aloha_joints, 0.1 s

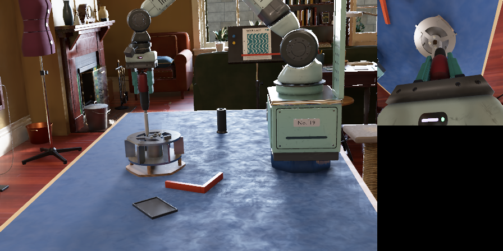R joints 9 35 20 96 -14 52 107, 504 18 268, 0 0 -100, 100 0 0, 37. Camera 162 1527 528, 13 -96 -25, -99 -12 -5
[0.153, 0.602, 0.350, 1.674, -0.249, 0.910, 1.865, 0.39]

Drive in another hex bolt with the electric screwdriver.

[0.151, 0.606, 0.346, 1.678, -0.254, 0.902, 1.869, 0.00]
